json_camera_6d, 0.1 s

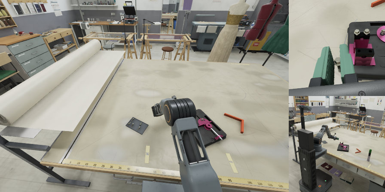R 248 76 862, 85 -12 51, 49 51 -71, 13. Base. Camera 1502, 0 -77 -64
{"arm": {"position": [0.248, 0.076, 0.862], "rotation": [0.178, -0.853, -0.491, 0.493, 0.510, -0.705], "gripper": 0.013}, "base": [0.000, 0.000, 0.000]}

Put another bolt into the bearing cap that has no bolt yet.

{"arm": {"position": [0.275, 0.066, 0.865], "rotation": [0.072, -0.803, -0.592, 0.450, 0.555, -0.700], "gripper": 0.007}, "base": [0.000, 0.000, 0.000]}
